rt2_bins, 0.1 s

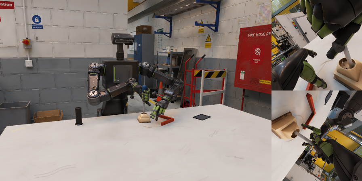R 491 21 159, 86 -44 -25, 42 90 -15, 0, tips 66 96 78, 21 40 84, 5 37 80, -11 35 75, -28 43 74. L 549 78 49, 18 -43 -88, -67 61 -43, 96, tips 15 11 123, 23 -104 125, 6 -104 125, -10 -40 66, -21 -40 60. Base. Camera 1657 -474 468, -92 35 -19, 35 94 1

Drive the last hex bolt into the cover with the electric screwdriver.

0 128 128 128 128 128 128 255 128 128 128 128 128 128 128 128 128 128 128 128 128 128 128 128 128 128 128 128 128 0 128 128 128 128 128 128 128 128 128 128 128 128 128 128 128 128 128 128
